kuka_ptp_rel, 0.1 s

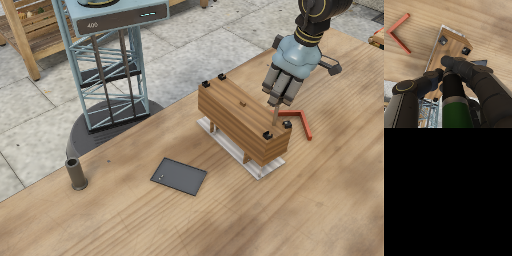R joints -35 50 -22 65 14 79 71, 790 312 1034, -15 -12 -98, 56 -83 1, 21, tips 0 -18 175, 30 -5 174, 0 26 179, -30 -7 174. Torso joints 504. Base. Camera 1377 -184 1638, -65 28 -71, 39 92 0

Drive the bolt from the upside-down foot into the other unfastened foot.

GRIP(6.3)
